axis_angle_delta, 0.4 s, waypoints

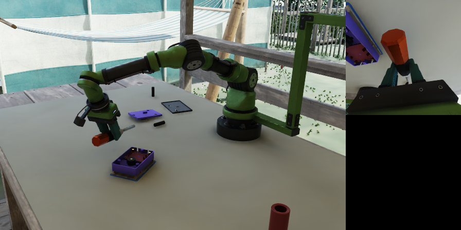R 481 -105 68, -35 -16 -92, 50 -86 -4, 33. Camera 923 906 548, -53 -77 -35, -83 56 1

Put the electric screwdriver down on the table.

position: 1.2 -0.8 -4.3; rotation: -0.69 0.70 -0.16 7.8; gripper: 0.0
